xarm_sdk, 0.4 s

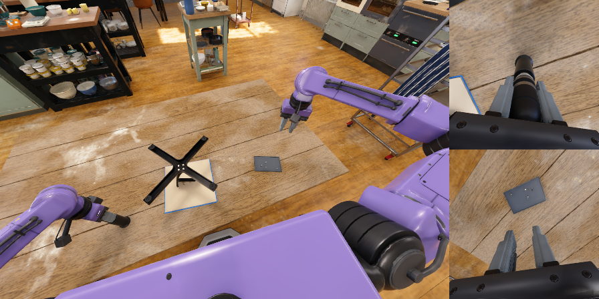R 460 -381 284, 1 0 -100, 50 86 1, 28. L 344 391 130, 0 1 -100, 42 91 0, 34. Base. Camera 119 -19 753, 54 -15 -83, -27 -96 0
right.set_servo_cartesian([459.7, -380.8, 284.5, 179.7, 0.2, 149.9])
right.set_gripper_position(254)
left.set_servo_cartesian([344.0, 390.5, 130.4, 179.8, -0.2, 154.9])
left.set_gripper_position(309)
base.move(0.0, 0.0, 0.0)

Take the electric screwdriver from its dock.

right.set_servo_cartesian([460.7, -378.0, 213.2, 179.9, 1.4, 145.0])
right.set_gripper_position(172)
left.set_servo_cartesian([342.6, 391.4, 186.0, 180.1, -0.2, 154.9])
left.set_gripper_position(2)
